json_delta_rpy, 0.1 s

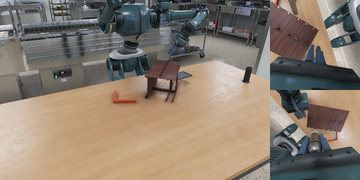R 382 29 414, 0 1 -100, 92 -40 0, 34. L 357 126 208, -28 -47 -84, -89 46 3, 9. Base. Camera 1476 -726 621, -79 41 -45, 46 89 0

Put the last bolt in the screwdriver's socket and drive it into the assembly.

{"right": {"position": {"x": -0.6, "y": 1.6, "z": 0.3}, "grip": 0.00}, "left": {"position": {"x": -6.5, "y": 22.6, "z": -0.4}, "rotation": {"roll": 3.3, "pitch": -1.5, "yaw": 0.2}, "grip": 0.09}}
